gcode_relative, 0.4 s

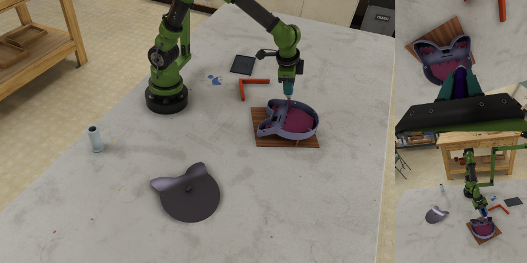R 440 75 171, 15 29 -95, -17 95 26, 28. Camera 542 -841 811, -31 64 -70, 90 44 1

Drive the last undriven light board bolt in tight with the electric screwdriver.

G91 G1 X0.6 Y-1.0 Z2.0 A0.0 B0.0 C0.0 S0.0
